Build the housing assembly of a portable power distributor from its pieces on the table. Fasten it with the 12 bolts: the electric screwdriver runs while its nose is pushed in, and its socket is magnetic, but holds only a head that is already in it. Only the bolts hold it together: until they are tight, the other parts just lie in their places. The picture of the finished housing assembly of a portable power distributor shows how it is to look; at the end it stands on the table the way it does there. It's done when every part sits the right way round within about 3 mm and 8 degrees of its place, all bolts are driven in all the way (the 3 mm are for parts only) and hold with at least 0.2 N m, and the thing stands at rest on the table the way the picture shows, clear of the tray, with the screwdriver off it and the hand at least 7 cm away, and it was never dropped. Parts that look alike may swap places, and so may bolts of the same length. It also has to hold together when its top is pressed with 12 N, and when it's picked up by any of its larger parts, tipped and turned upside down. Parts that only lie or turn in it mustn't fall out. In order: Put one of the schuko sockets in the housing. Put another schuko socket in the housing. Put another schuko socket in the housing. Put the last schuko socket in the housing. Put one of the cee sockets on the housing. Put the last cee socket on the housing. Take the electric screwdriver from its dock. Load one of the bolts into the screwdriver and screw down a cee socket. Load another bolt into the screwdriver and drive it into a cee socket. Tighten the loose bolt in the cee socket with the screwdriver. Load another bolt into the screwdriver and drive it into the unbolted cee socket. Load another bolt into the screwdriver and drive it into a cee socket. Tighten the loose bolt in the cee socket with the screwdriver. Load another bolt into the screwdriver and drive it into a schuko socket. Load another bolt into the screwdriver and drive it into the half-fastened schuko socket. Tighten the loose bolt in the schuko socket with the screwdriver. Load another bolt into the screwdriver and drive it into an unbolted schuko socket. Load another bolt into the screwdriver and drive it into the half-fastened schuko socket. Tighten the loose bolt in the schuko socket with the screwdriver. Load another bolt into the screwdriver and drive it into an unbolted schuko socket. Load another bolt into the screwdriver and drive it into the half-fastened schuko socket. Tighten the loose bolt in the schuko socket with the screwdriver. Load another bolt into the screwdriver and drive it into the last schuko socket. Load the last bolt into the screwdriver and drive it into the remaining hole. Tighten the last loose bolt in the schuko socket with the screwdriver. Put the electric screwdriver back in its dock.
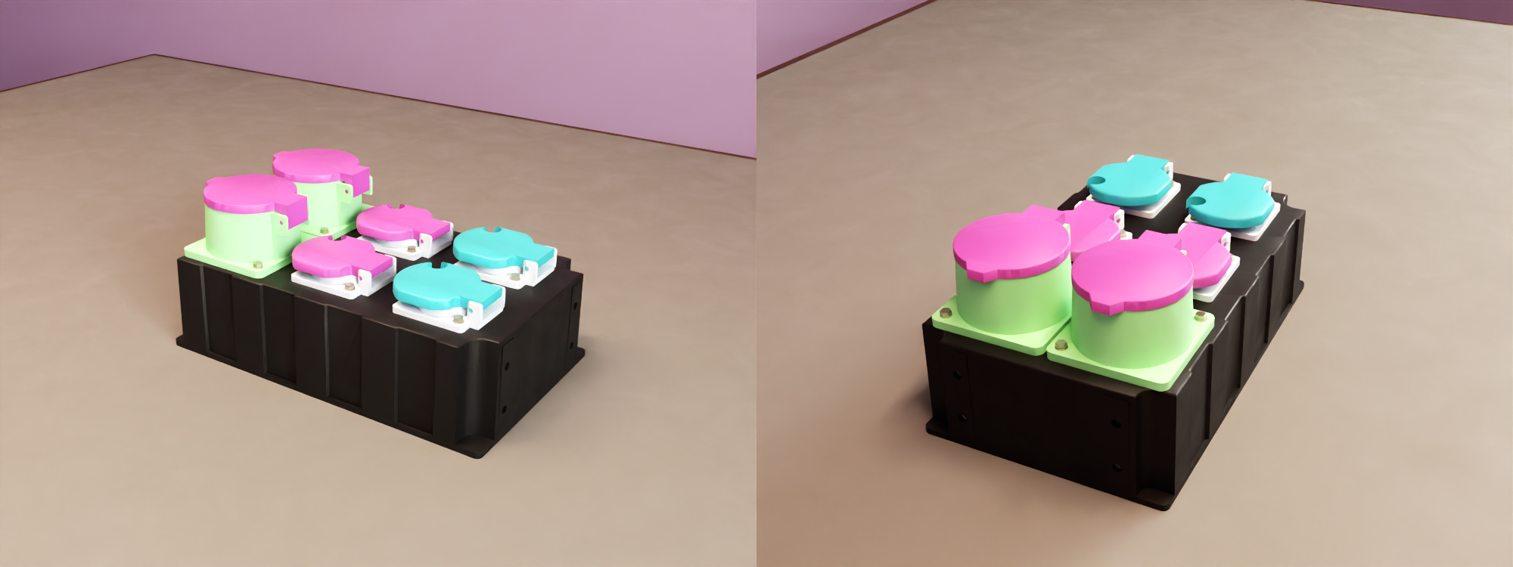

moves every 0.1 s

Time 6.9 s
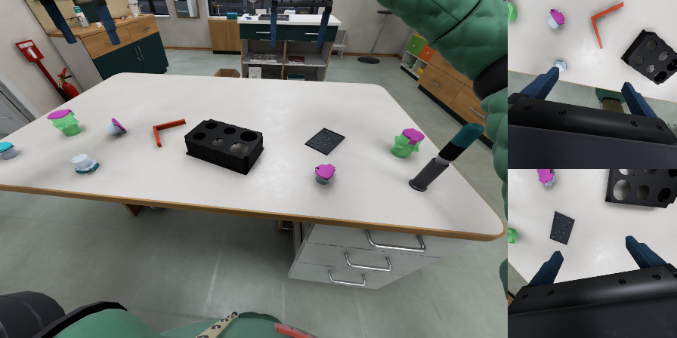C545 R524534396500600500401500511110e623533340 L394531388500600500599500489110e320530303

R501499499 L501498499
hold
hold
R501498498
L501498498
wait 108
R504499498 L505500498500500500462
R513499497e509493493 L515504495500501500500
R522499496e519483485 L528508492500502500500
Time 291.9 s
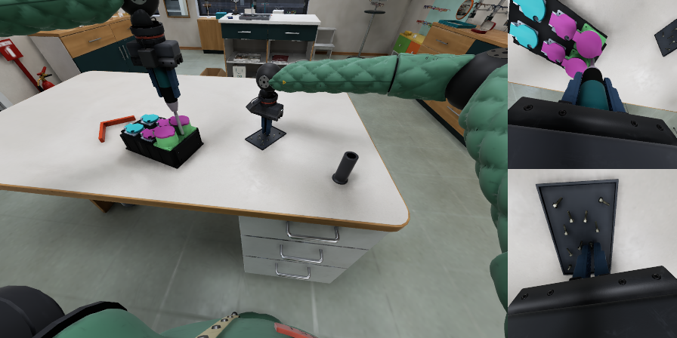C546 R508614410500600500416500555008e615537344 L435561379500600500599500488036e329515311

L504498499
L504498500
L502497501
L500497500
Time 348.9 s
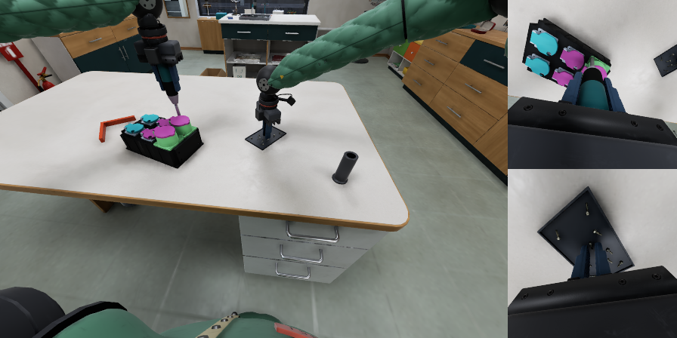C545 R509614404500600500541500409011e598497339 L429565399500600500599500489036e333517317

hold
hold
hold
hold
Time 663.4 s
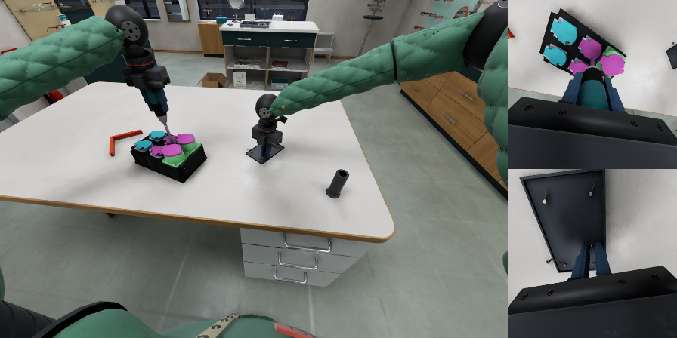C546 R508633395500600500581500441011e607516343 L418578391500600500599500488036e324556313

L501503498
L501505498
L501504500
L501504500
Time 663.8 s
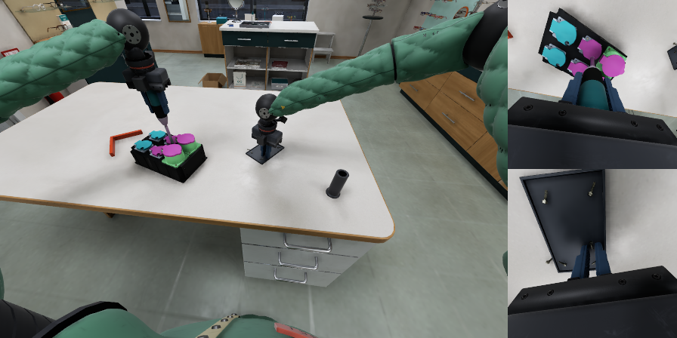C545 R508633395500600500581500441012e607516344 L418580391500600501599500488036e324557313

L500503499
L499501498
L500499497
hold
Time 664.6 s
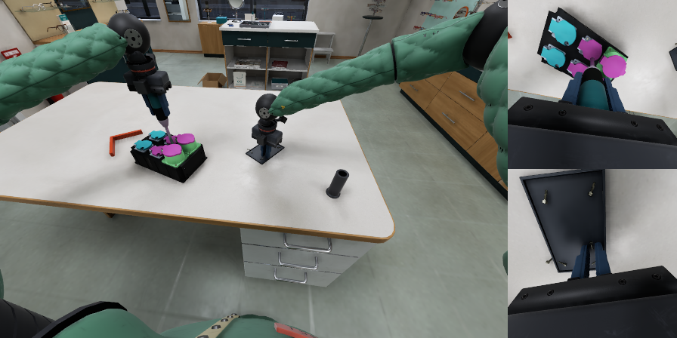C546 R508633395500600500581500441011e607516343 L418582390499600501599501488036e324557313

L501497501
L500497500
L500497498
L500499497
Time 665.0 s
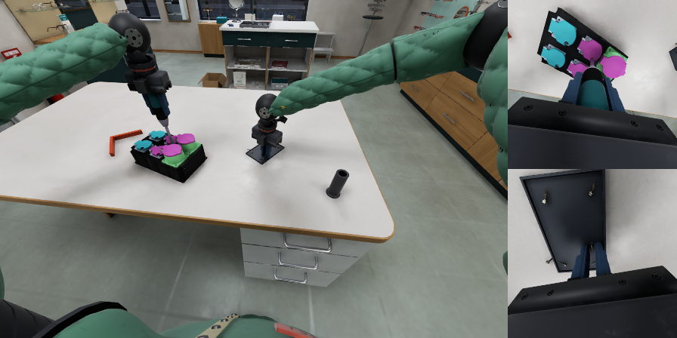C546 R508633395500600500581500441011e607516343 L418582391500600500599500488036e324557313

L501501498e501500502
L501503499
hold
hold
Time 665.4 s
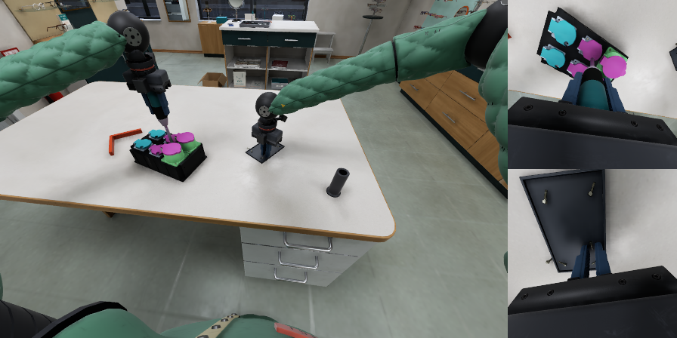C545 R508631395500600500581500441012e607516343 L418581391500600501599501488036e323555313

hold
L501500499
L501498499
L501497499
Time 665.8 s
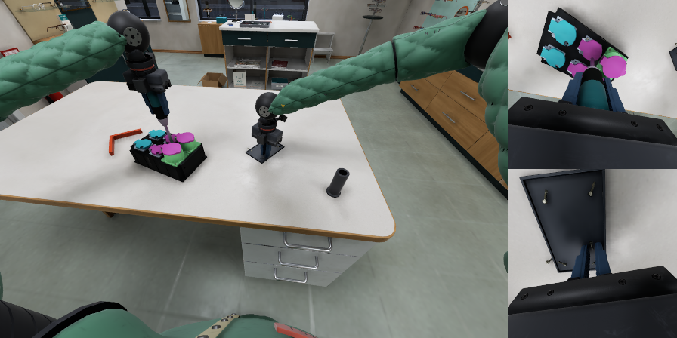C545 R508632395500600500581500441011e607516343 L418581391500600501599500488036e324555313

hold
hold
hold
hold
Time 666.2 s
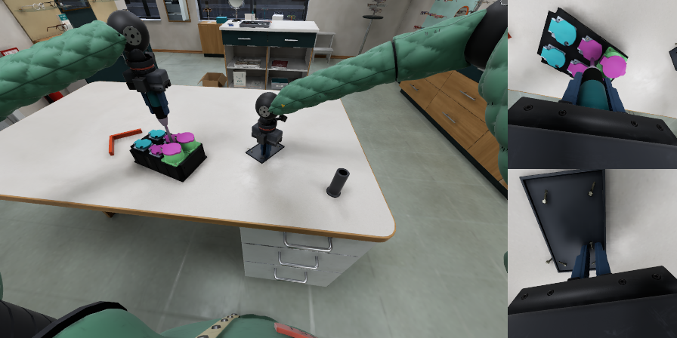C545 R508631395500600500581500441011e607516343 L418580391500600501599500488036e324555313

hold
hold
hold
hold
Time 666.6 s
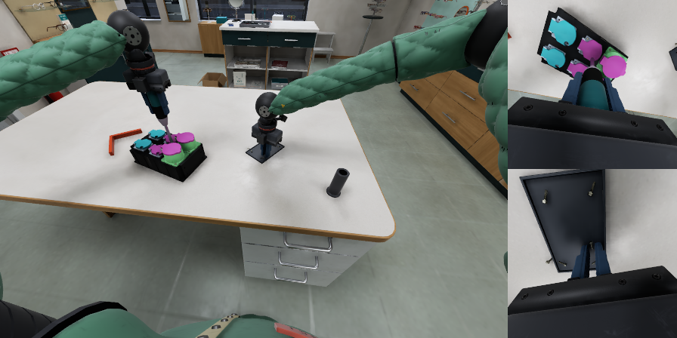C545 R508631395500600500581500441011e607516343 L418580391500600501599500488036e324555313

hold
hold
hold
hold
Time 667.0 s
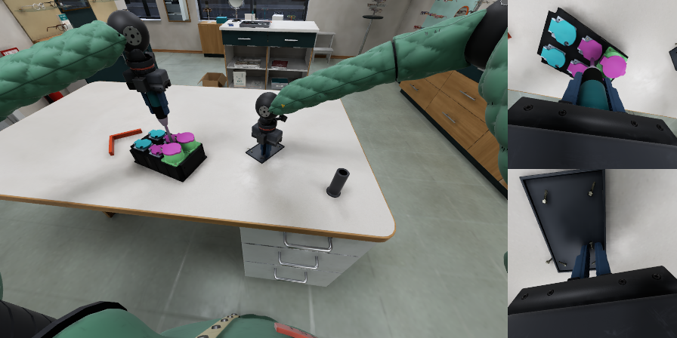C545 R508631395500600500581500441011e607516343 L418580391500600501599500488036e324555313

hold
hold
hold
hold
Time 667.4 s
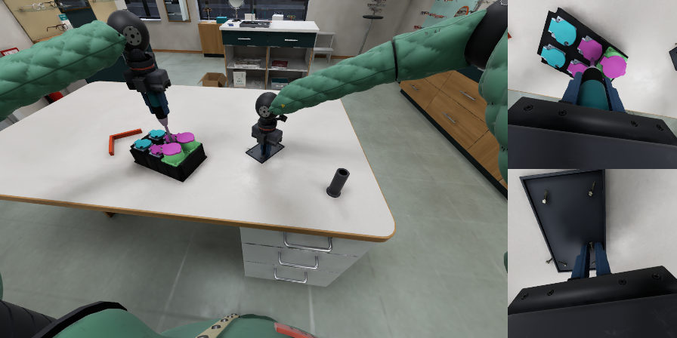C545 R508631395500600500581500441011e607516343 L418580391500600501599500488036e324555313

hold
hold
hold
hold
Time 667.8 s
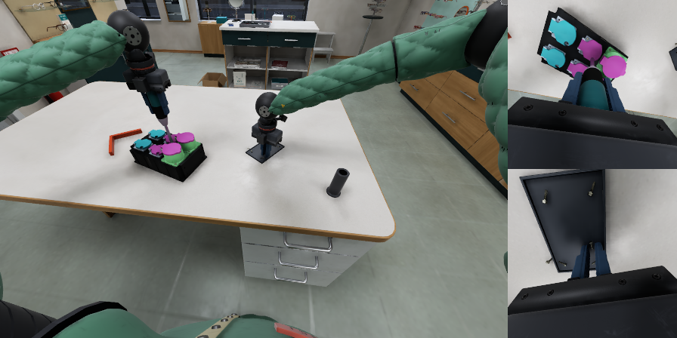C545 R508631395500600500581500441011e607516343 L418580391500600501599500488036e324555313

L501500498
L501502498
L501502499
L501502499
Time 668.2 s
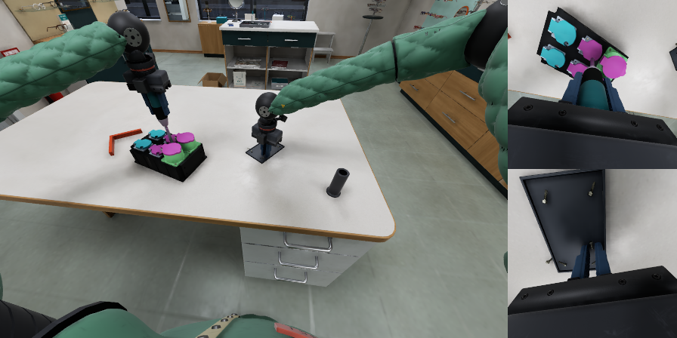C545 R508632395500600500581500441011e607516343 L418581391500600501599501488036e324556313

L501502499
L501502499
L501503499
hold
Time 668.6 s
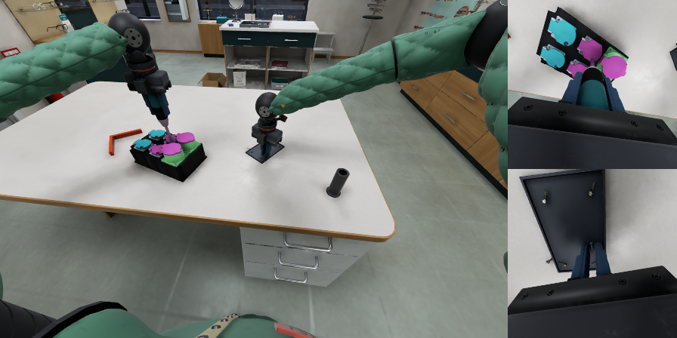C545 R508632395500600500581500441011e607516343 L418582391499600501599501488036e324556313

hold
L500502498
L501503498
L501503499
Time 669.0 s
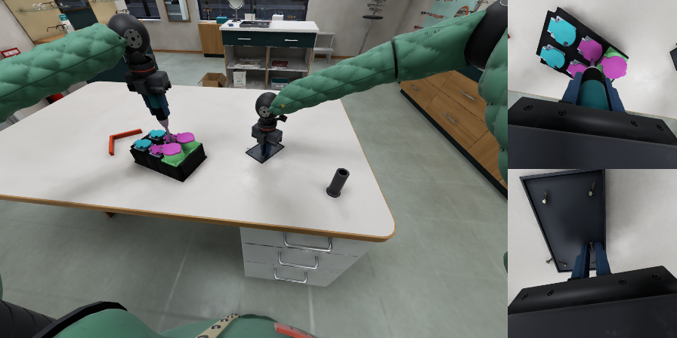C545 R508632395500600500581500441011e607516343 L418582391500600501599500488036e323556312

L501503499
hold
hold
hold
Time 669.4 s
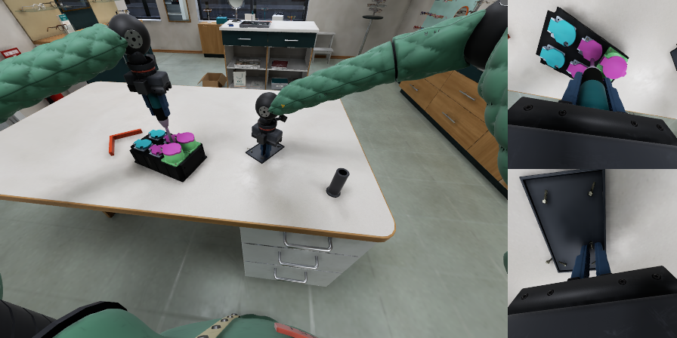C545 R508632395500600500581500441011e607516344 L418582391500600501599500488036e323556313

L501503499
L501504499
hold
hold
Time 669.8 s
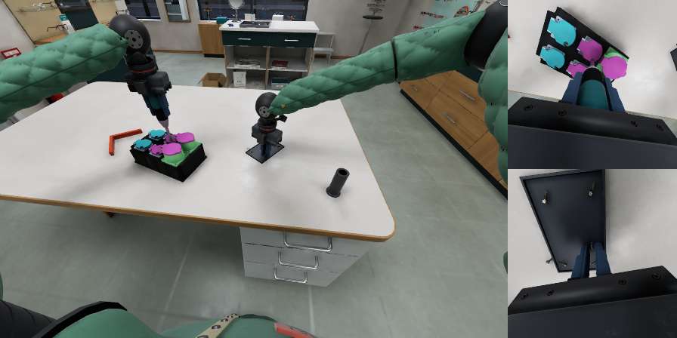C545 R508632395500600500581500441011e607516344 L418582391500600501599501488036e323556313

hold
hold
hold
hold
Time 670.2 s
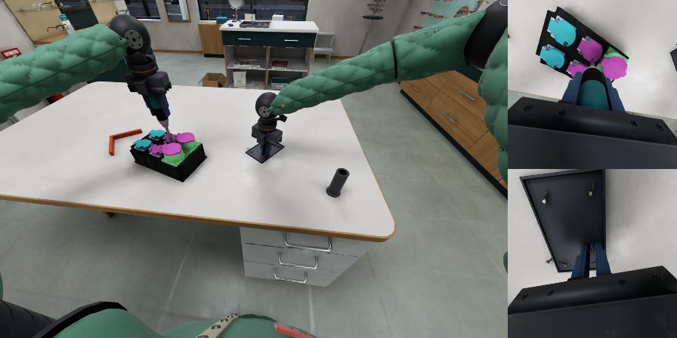C545 R508632395500600500581500441011e607516344 L418582391500600501599500488036e323556313

hold
hold
Le512551512
hold
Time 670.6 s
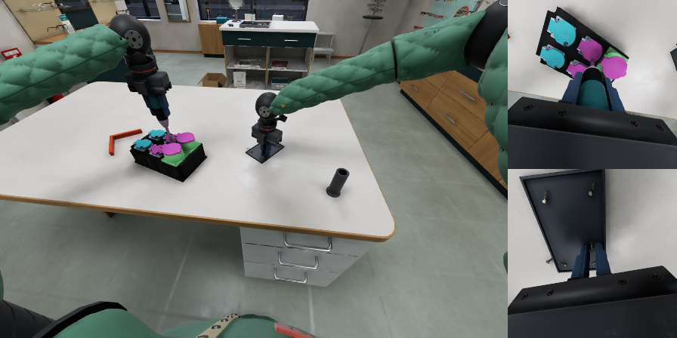C545 R508631395500600500581500441012e607516344 L418582391499600501599501488036e324559314

L500503499
hold
hold
hold
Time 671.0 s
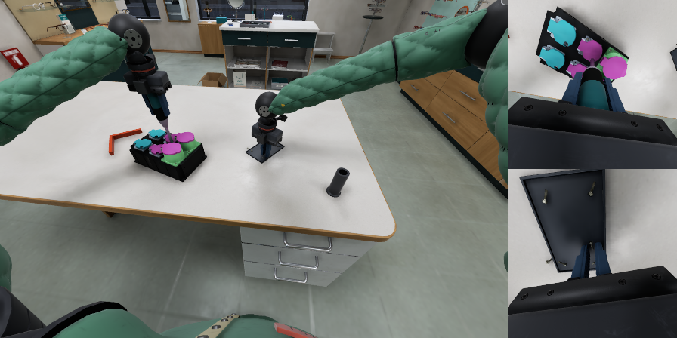C545 R508631395500600500581500441011e607516343 L418582391500600501599500488036e326568315

R501500499
hold
hold
hold
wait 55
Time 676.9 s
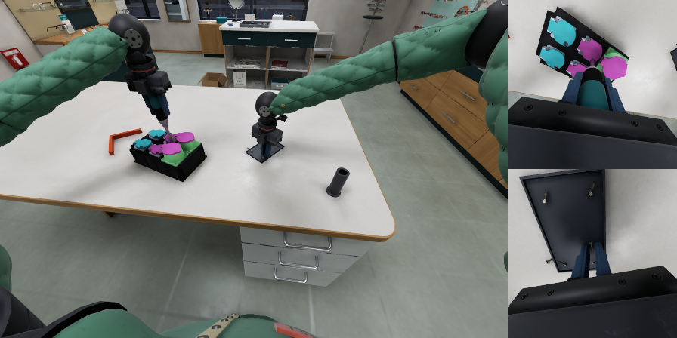C545 R508631395500600500581500441011e607516343 L418582391500600501599500488036e326568315

R501500499500501499496
hold
R501500499500500500497
hold
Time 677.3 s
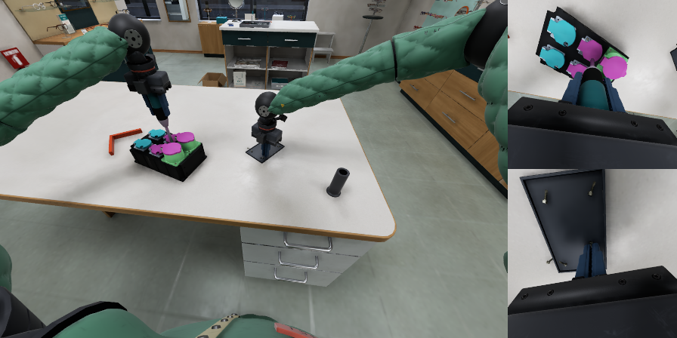C545 R508631395500600500581500441002e607515343 L418582391500600501599500488036e326568315

R501497499501499501500 L501497498
R500488499501496503500 L502484499e501485504
R498480501502492506497 L505472500e502472506
R497476502505486510500 L512463501e506467512
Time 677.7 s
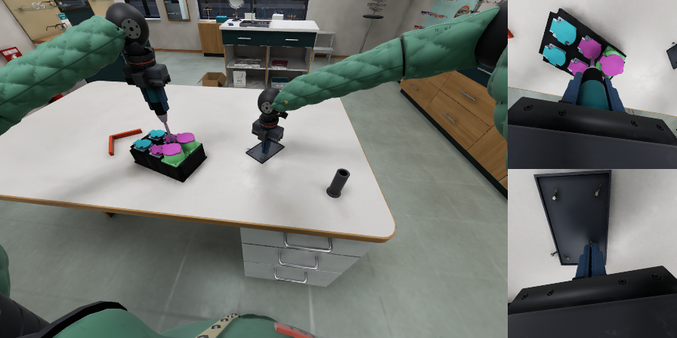C546 R507628395494600502585506448002e610516341 L419576391500600500599500488036e327563315

R494477503507481513500 L521464504e512466518
R493482505508479515504 L531470508e520470526
R489480507510478516500e526525493 L541475512e525467530
R489486506512477516500 L544484513e529476532
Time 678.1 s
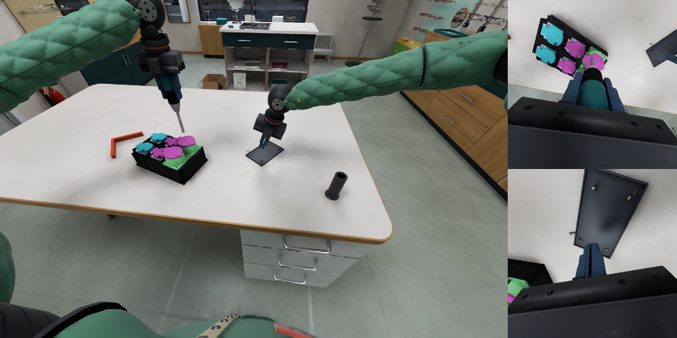C545 R503623398474596509593527475002e622522338 L430569394499600500599501488036e333551325

R490484506514477516500 L545482514e533475532
R490478507516478515500e523528491 L547478513e535474532
R490480505516479515500 L546480511
R489480505518480515500 L547481512e539482532
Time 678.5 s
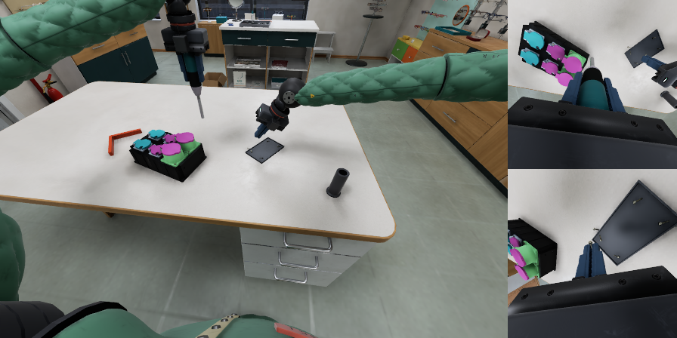C546 R498611401447583517585550518002e633530332 L452558401499600500599501488036e346537337

R490482506519481514500 L547484514e540475528
R490481507521482513500 L546483514
R490481506522483513500 L543484513e540486525
R490480505523484514500 L541485512
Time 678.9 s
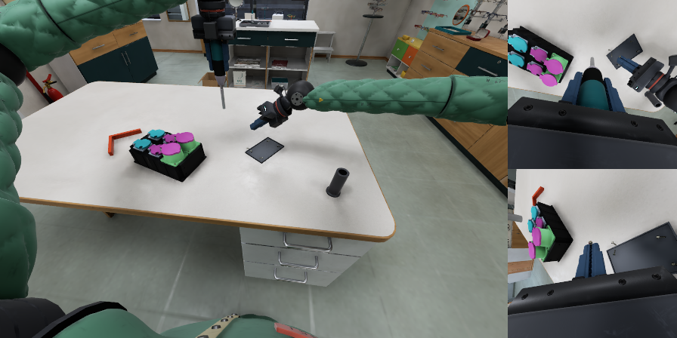C546 R494604404430568522568553551002e640543329 L468552407499600500599501488036e361527347

R491479505523485513500 L534487510
R491479505525486512500 L526492507
R490479505526488512500 L517497504
R490481505526490512500 L508501501
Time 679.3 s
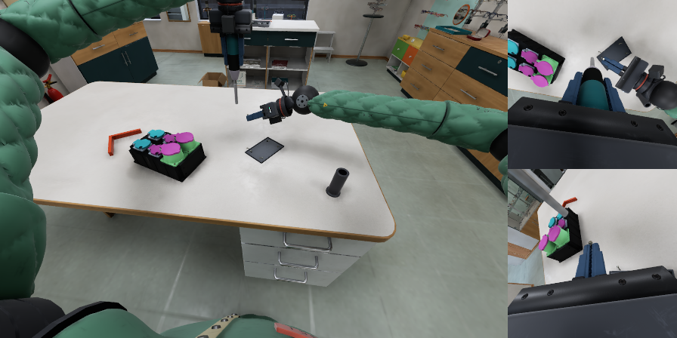C546 R489594407414542527544536582002e644561326 L480550410499600500599501488036e371525353

R489482505526491512500 L502501499
R487485505527493512500
R485490505525495511500
R484494504520496509500
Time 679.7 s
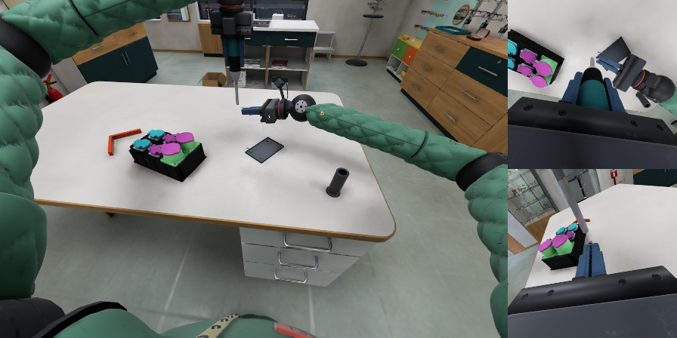C546 R484589410406518529531509595002e641586323 L480550410500600500599500488036e372525353

R485497503515497507500
R488498502508499504500
R493499500503500502500
R497498499
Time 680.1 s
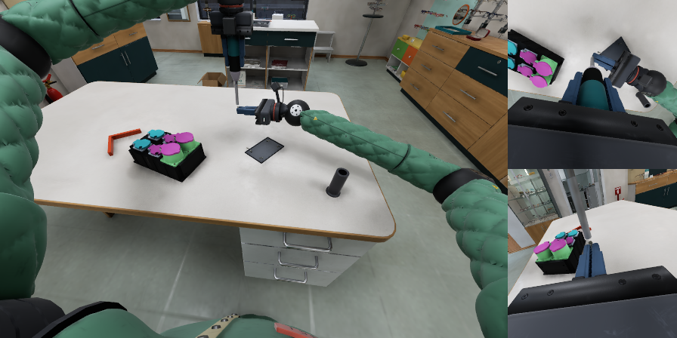C546 R480589411405510529529500596002e635599323 L480550410500600500599500488036e372525353

hold
hold
L501498499
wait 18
L501498499
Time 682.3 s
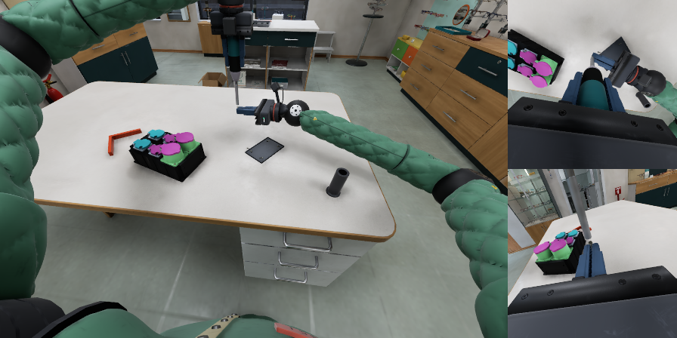C546 R480589411405510529529500596002e635600323 L481551410500600500599500488036e372525353

L500500499
L500501499
L500501499
L501500499
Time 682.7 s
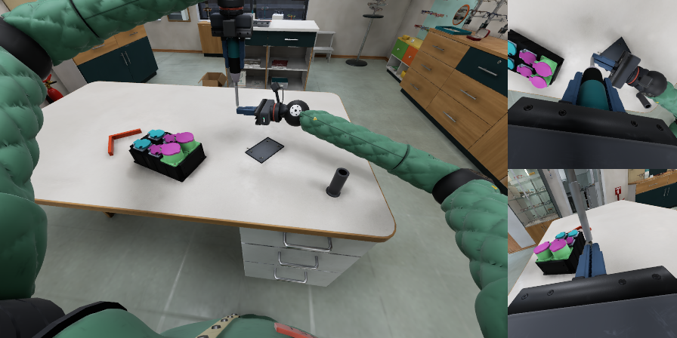C546 R480589411405510529529500596002e635600323 L480552411500600500599500488036e372526353

L501500499
L501501499
L500502498
L500502498
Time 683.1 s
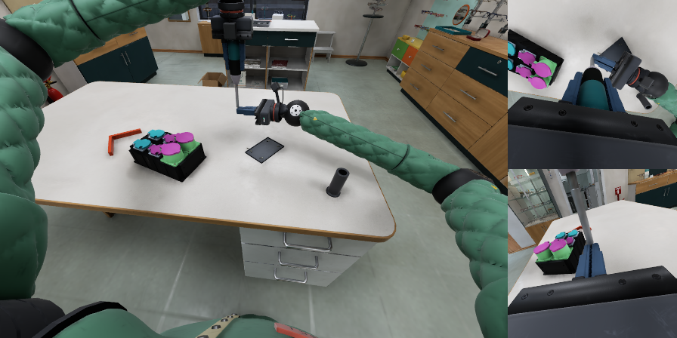C546 R480589411405510529529500596002e635600323 L480553411500600500599501488036e372527353

L500502499e504502503
L501502499
L501501499
L500502499
